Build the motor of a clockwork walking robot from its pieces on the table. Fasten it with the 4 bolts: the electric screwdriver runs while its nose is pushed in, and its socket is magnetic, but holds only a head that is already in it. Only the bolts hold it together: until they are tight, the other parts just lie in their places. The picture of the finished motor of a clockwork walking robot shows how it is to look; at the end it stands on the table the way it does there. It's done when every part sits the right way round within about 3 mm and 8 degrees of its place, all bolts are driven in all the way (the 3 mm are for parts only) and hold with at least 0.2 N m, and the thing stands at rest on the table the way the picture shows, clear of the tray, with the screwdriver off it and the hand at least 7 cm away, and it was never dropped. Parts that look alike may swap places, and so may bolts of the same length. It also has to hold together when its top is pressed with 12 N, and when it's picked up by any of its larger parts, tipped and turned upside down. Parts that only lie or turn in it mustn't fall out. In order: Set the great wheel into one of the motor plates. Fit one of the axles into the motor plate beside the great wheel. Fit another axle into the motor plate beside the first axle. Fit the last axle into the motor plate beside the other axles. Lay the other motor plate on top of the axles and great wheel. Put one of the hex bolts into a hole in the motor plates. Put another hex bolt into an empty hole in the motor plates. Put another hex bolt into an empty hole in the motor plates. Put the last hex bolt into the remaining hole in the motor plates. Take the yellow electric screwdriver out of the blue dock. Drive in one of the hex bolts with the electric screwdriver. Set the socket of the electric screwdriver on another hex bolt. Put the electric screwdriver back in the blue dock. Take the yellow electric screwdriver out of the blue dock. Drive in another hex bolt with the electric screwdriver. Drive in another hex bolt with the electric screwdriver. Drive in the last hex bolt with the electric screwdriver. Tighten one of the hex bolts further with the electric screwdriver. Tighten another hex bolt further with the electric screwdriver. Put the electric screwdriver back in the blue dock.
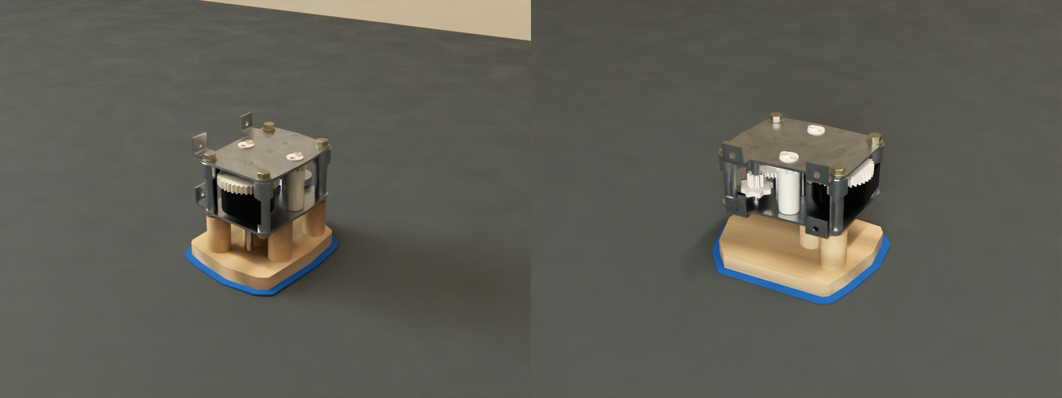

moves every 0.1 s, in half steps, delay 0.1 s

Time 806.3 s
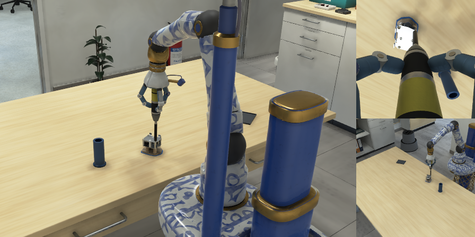C525 R486670627496600498434495425029t500477632i523511632m483508632e528578564

hold
Rt500517487
hold
hold
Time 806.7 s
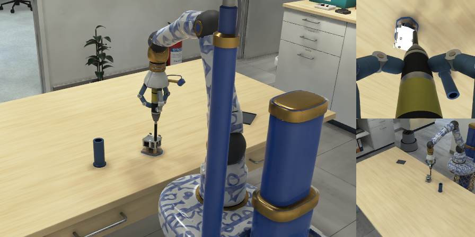C525 R486670627496600498434495425029t500477632i523511632m483508632e528578564

Rt500517488i480487485
hold
hold
hold
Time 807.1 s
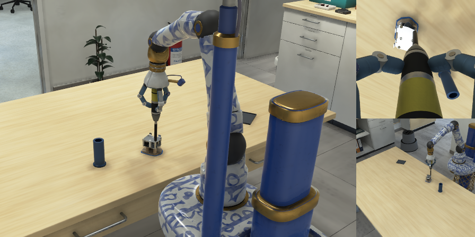C525 R486670627496600498434495425029t500477632i523511632m483508632e528578564

hold
hold
hold
hold
